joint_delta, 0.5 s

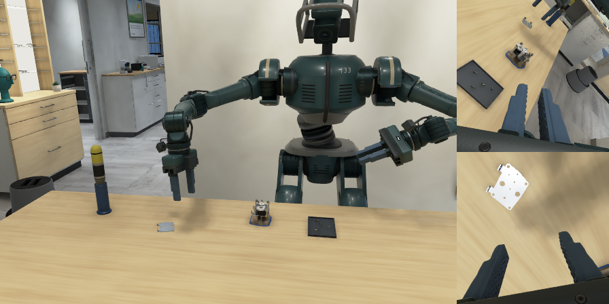R joints 70 53 -67 66 -99 87 118, 553 -416 110, 7 8 -99, -95 31 -4, 60. L joints 53 57 -60 108 -55 46 -31, 443 88 200, 8 -92 -38, -84 -27 47, 15. Torso joints 359. Base. Camera 1529 -83 530, -94 -19 -28, -19 98 -3

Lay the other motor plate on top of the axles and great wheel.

R506448493347456505788500 L500500500500501500499500
